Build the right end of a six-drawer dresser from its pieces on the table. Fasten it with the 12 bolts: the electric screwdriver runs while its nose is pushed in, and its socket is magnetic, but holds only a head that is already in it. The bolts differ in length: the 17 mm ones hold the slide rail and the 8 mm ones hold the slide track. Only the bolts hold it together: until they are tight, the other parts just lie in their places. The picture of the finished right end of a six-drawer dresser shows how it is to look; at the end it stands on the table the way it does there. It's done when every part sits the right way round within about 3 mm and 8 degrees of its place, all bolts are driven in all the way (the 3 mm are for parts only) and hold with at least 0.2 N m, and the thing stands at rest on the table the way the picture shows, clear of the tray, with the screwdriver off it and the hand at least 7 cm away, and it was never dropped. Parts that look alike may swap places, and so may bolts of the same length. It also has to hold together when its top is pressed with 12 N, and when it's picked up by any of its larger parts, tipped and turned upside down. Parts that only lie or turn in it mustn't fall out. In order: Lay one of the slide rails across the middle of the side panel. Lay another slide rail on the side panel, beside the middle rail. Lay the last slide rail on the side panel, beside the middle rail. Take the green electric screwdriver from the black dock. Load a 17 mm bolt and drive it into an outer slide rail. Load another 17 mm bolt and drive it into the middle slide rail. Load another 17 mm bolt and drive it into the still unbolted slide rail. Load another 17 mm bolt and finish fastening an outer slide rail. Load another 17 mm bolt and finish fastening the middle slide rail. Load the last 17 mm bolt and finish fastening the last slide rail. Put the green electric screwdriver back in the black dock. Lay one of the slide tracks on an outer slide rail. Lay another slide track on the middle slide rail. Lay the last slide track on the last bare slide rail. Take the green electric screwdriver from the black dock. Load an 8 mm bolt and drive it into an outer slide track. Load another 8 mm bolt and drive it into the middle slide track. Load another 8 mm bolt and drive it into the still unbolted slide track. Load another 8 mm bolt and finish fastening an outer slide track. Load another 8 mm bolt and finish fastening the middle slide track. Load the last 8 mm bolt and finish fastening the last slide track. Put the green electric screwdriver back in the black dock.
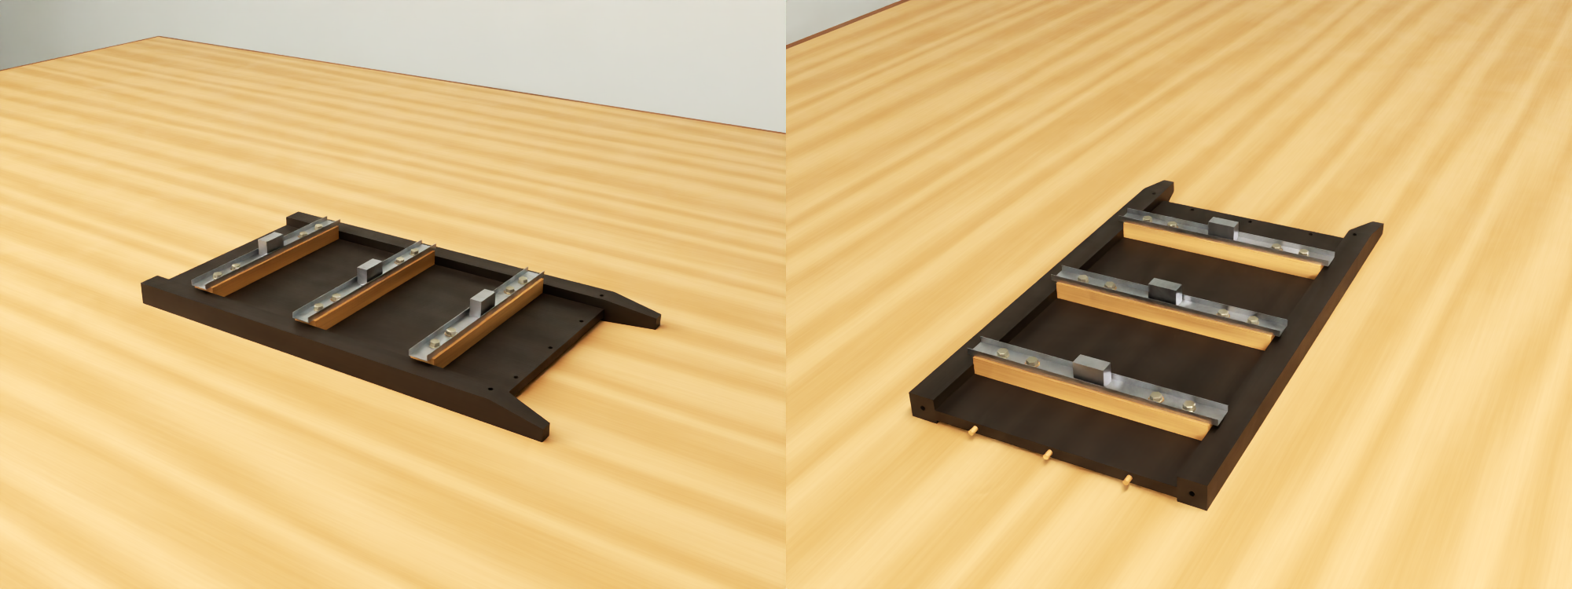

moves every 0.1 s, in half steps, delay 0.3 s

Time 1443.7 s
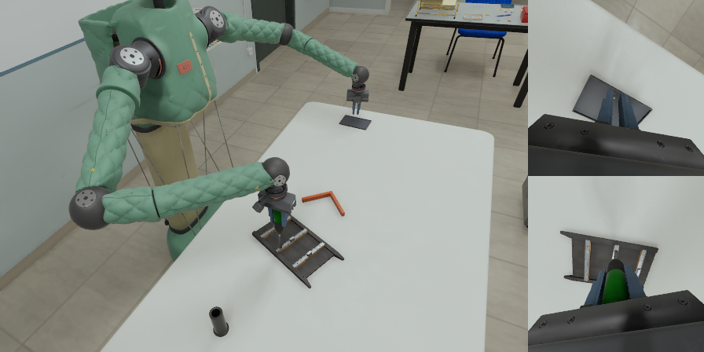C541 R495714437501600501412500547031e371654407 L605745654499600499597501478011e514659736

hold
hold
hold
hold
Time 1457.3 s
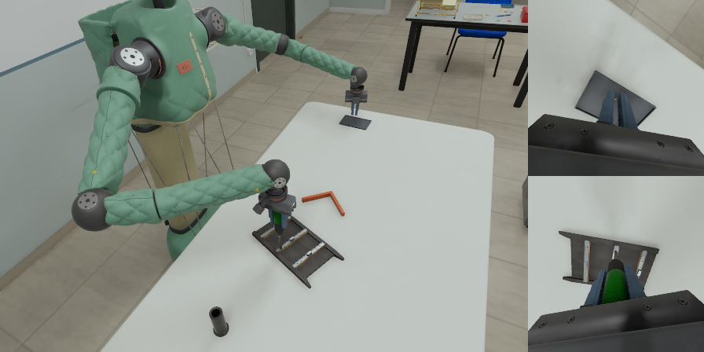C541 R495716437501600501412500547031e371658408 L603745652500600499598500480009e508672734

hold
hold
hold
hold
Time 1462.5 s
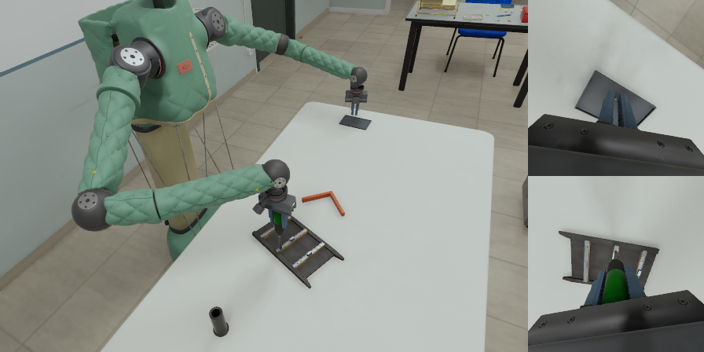C541 R495716437501600501412500547031e371658408 L603745652500600499598500480009e508672734

hold
hold
hold
hold
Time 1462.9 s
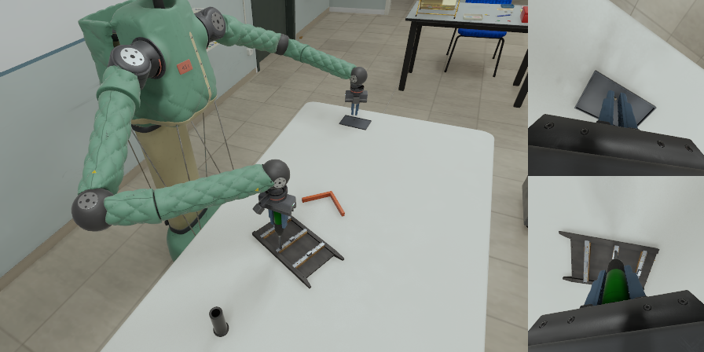C541 R495716437501600501412500547031e371658408 L603745652500600499598500480009e508672734

hold
hold
hold
hold
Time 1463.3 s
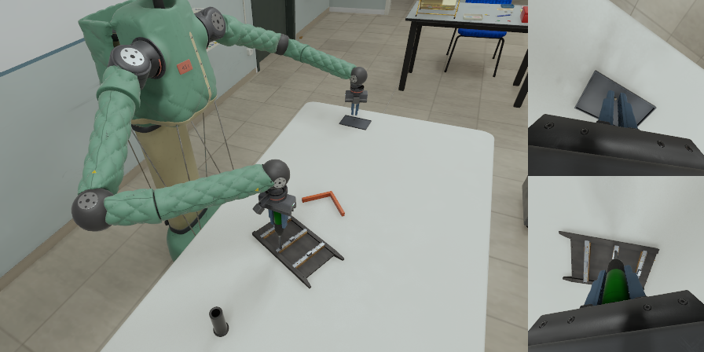C541 R495716437501600501412500547031e371658408 L603745652500600499598500480009e508672734

hold
hold
hold
hold
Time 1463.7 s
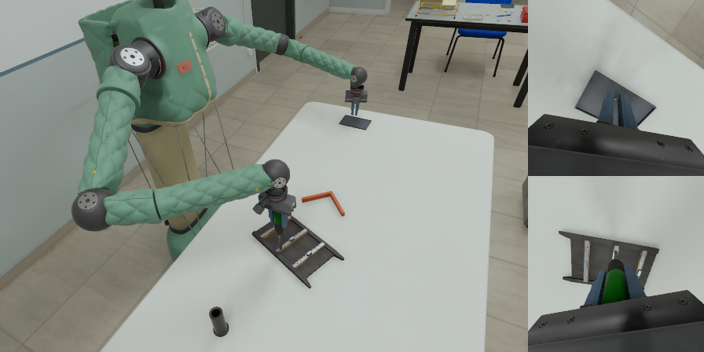C541 R495716437501600501412500547031e371658408 L603745652500600499598500480009e508672734

hold
hold
hold
hold
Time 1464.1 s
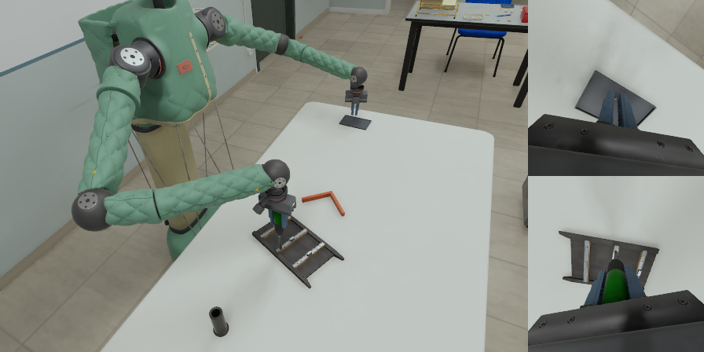C541 R495716437501600501412500547031e371658408 L603745652500600499598500480009e508672734

hold
hold
hold
hold
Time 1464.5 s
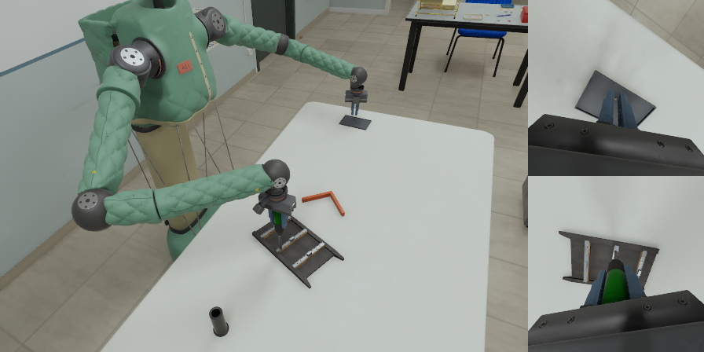C541 R495716437501600501412500547031e371658408 L603745652500600499598500480009e508672734

hold
hold
hold
hold
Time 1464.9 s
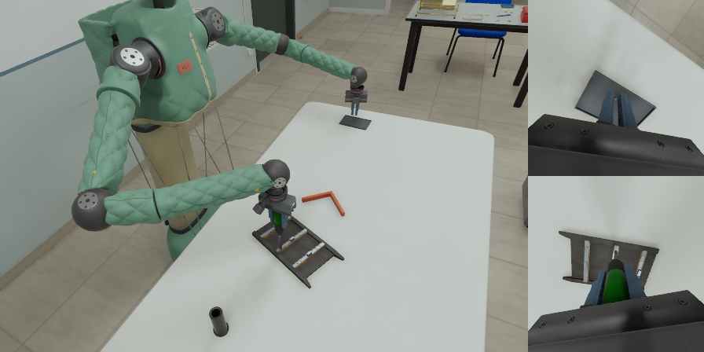C541 R495716437501600501412500547031e371658408 L603745652500600499598500480009e508672734

hold
hold
hold
hold
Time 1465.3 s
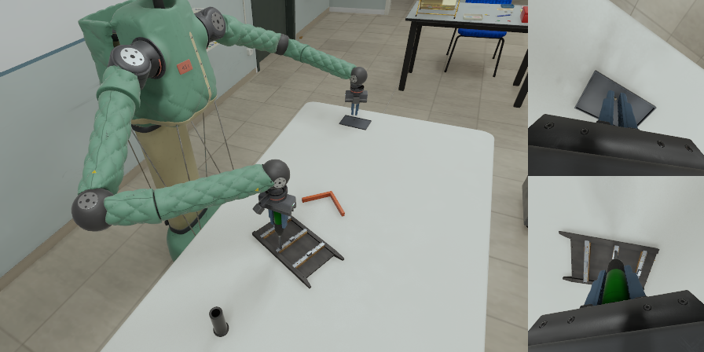C541 R495716437501600501412500547031e371658408 L603745652500600499598500480009e508672734

hold
hold
hold
hold
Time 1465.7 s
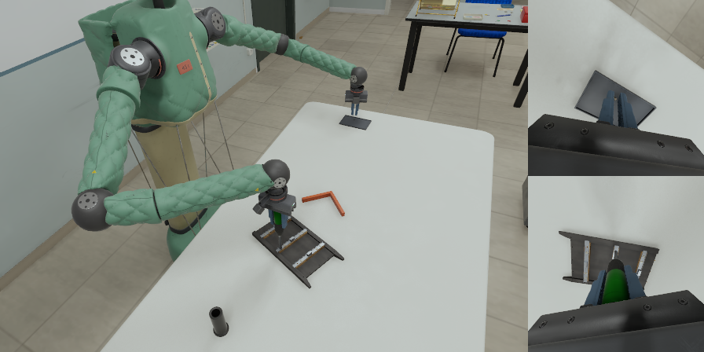C541 R495716437501600501412500547031e371658408 L603745652500600499598500480009e508672734

hold
hold
hold
R497502500 L494496499500482500500
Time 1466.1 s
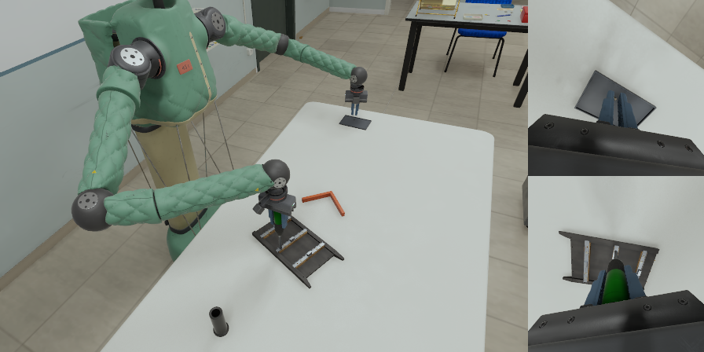C541 R495716437501600501412500547031e371658408 L603745652500600499598500480009e508672734

R494494499 L490498500500452500500
R492492496502500496500 L486498501500432500500
R488496494507500492500 L484498502500426500500
R480498487510500487500 L490494503500444500500
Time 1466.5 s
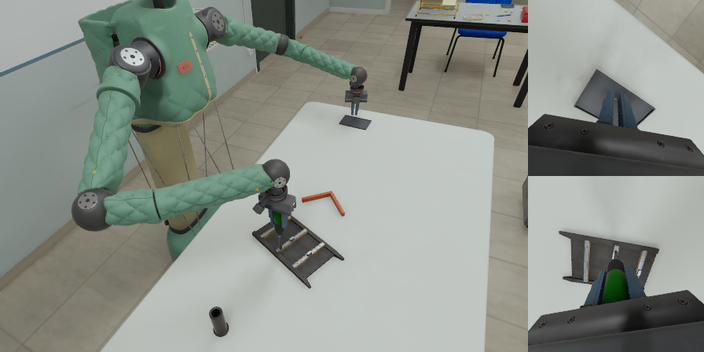C541 R495715436501600501412500547031e371657408 L603745652500600499599500489009e508672734

R475498483514500482500 L494496502500474500500
R472500479516500481500
R472502479516500481500
R475504479516500481500
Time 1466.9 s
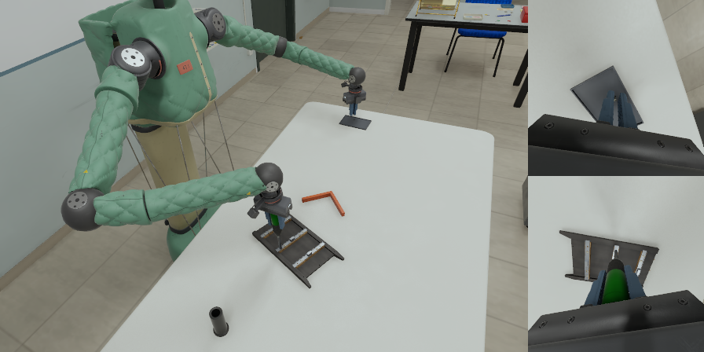C541 R493715435509599507412504547031e365656408 L601745652500600499595500532009e505675734

R476504481514500482500
R479504485509502486500
R487500492502502493500
R494486495
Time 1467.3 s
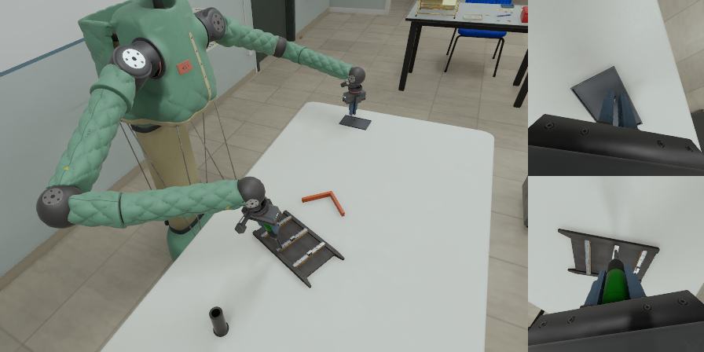C541 R488716431524595521413512548031e351652408 L601745652500600499594500533009e505676734

R496462495498500501500 L498498501
R498444497
R498438501502500496500
R497454502
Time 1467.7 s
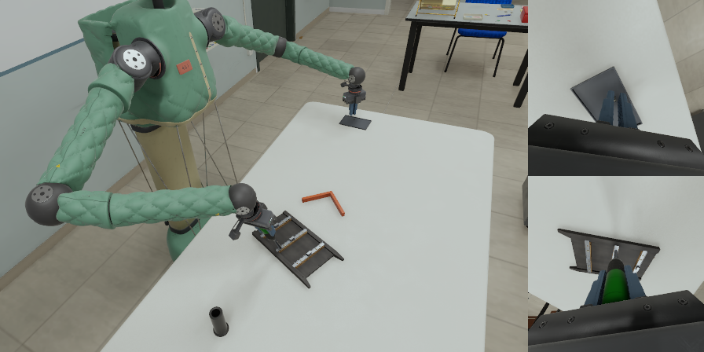C541 R486715429528593523414514549031e345649408 L601745652500600499594500533009e505676734

R498476501
R498494501
hold
hold
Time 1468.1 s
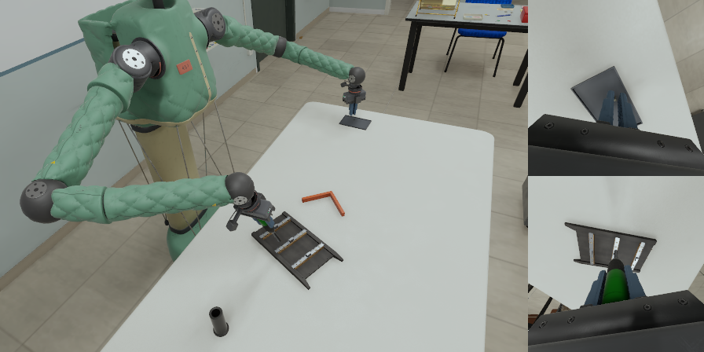C541 R486705429529593523414515549031e344646407 L601745652500600499594500533009e505676734

R498496501
hold
hold
hold
hold
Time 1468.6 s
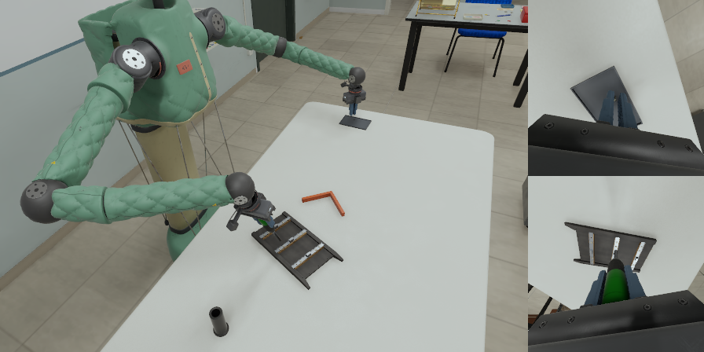C541 R486706429529593523414514549031e344646407 L601745652500600499594500533009e505676734

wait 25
L500502500500496500500
L500510497500492500500
L501516494500490500500
L502518493500490500500
L501514494500492500500
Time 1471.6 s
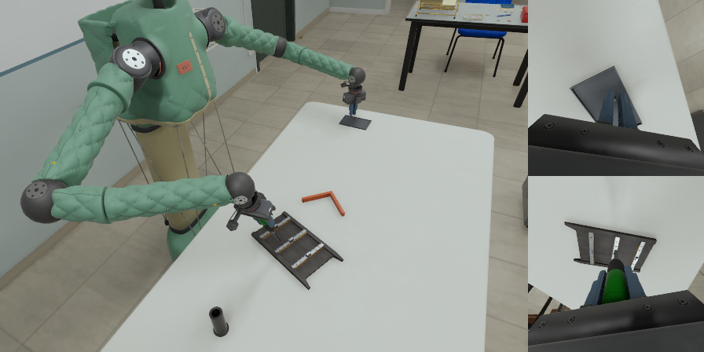C541 R486705429529593523414514549031e344646407 L601746652500600499594501535009e505676734

L499510498
L498508501
L498508501
L497506500
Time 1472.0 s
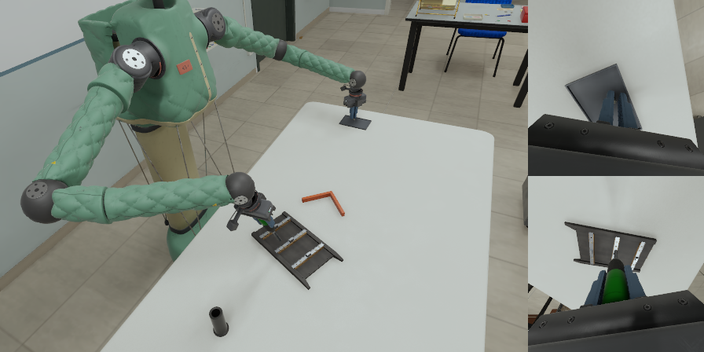C541 R486706429529593523414514549031e344646407 L602750650499600499592501540009e505679732

hold
hold
hold
hold
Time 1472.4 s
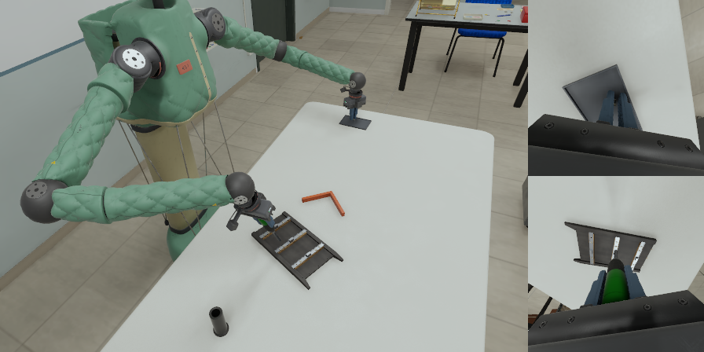C541 R486705429529593523414514549031e344646407 L602752650500600499591501540009e505680731

Le493532480
hold
hold
hold
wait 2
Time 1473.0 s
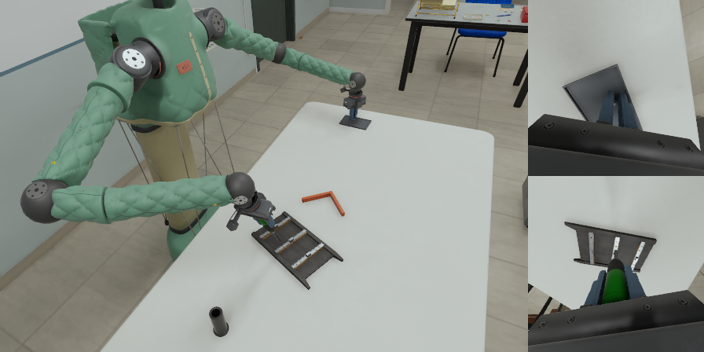C541 R486706429529593523414514549031e344646407 L602752650500600499592501540009e504683730

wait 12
L500500503500500500491
hold
hold
hold
hold
L498488501
L501466502
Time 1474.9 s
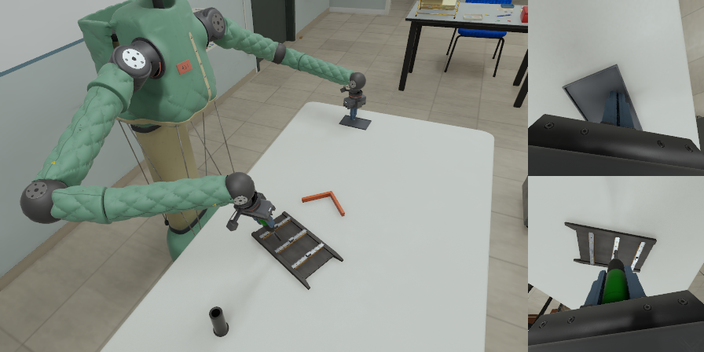C541 R486706429529593523414514549031e344646407 L602752650500600500592500540002e504683730

L502448503
L500442503
L497458502
L498478501
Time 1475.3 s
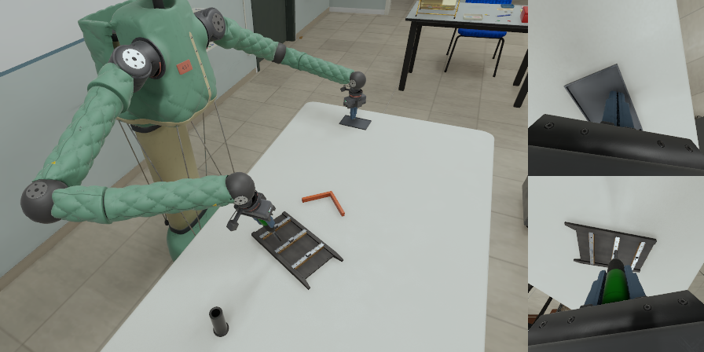C541 R486706429529593523414514549031e344646407 L602749650500600499592500540002e504682730

L498494501
hold
hold
hold
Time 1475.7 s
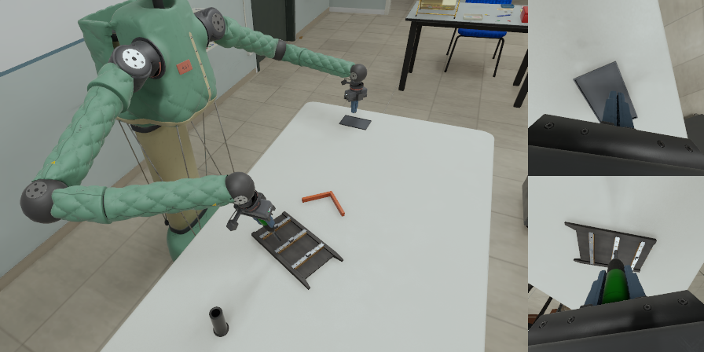C541 R486705429529593523414514549031e344646407 L602741651500600500592500540002e505679732

hold
Le514484499
Le524464505
Le526454508
Le524458505
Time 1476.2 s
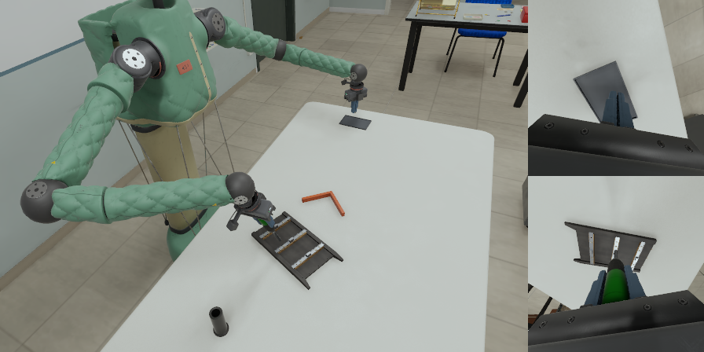C541 R486705429529593523414514549031e344646407 L602741650500600499592501540002e505679732

Le524460502
Le523462501
Le523464498
Le523466498
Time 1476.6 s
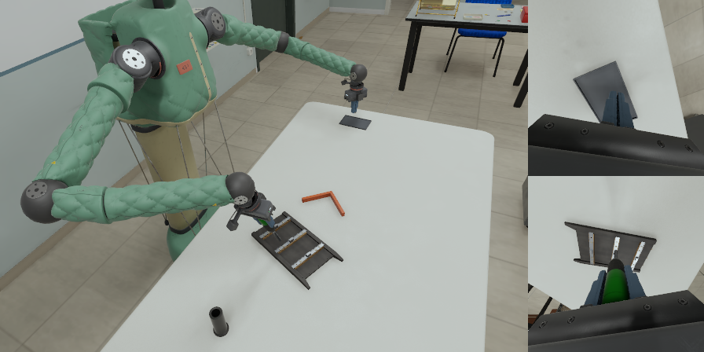C541 R486705429529593523414514549031e344646407 L602741651500600500592500540002e509670735

Le522468496
Le521470495
Le520472493
Le520474493
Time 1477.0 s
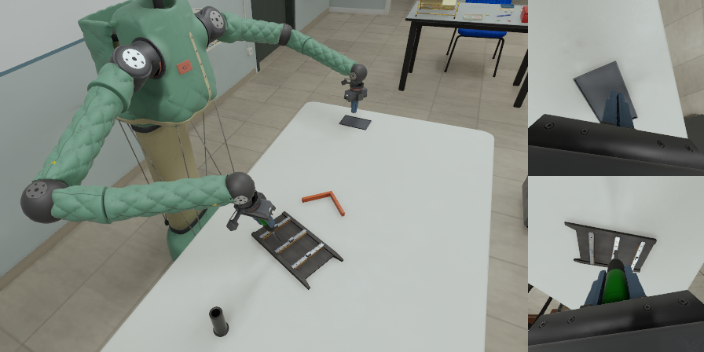C541 R486706429529593523414514549031e344646407 L602741651500600500591500540002e513660737

Le518476491
Le518476491
Le518478491
Le517480490
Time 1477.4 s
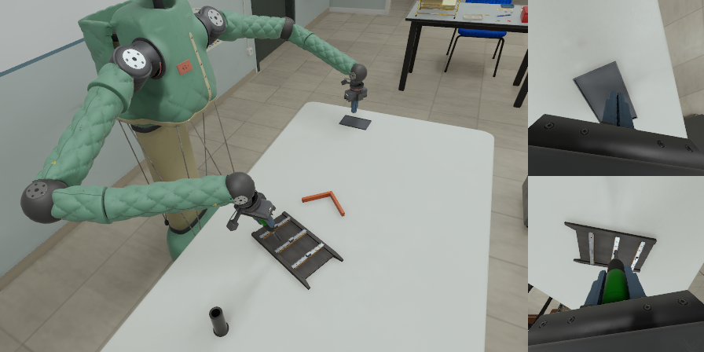C541 R486706429529593523414514549031e344646407 L602741651500600500592500540002e516652738

Le519478489
Le519478489
Le518482487
Le518480487
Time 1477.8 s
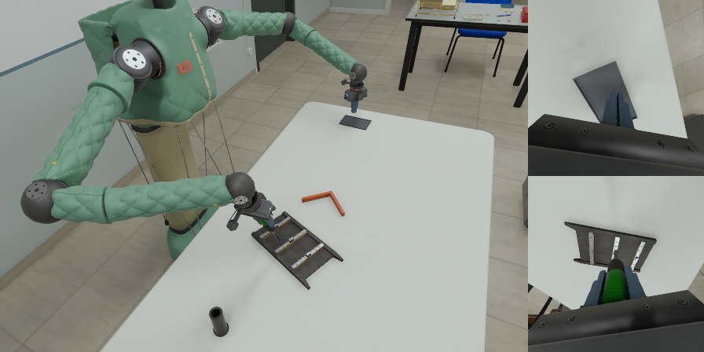C541 R486705429529593523414514549031e344646407 L602741651500600500591501540002e518646738

Le518478487
Le518482487
Le518480487
Le519482486
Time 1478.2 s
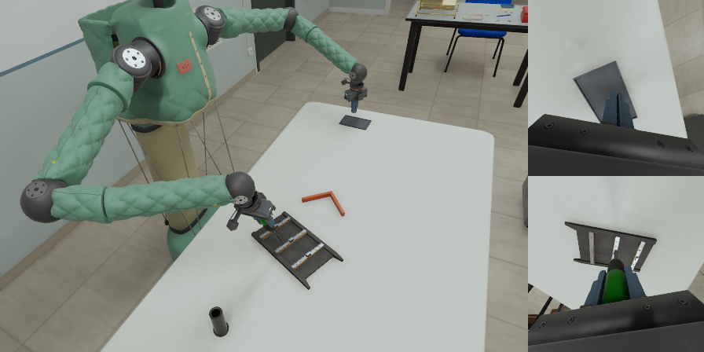C541 R486705429529593523414514549031e344645407 L602741651500600500592500540002e521640737

Re512506499 Le518482484
Le518480484
Le520478483
Le520480483
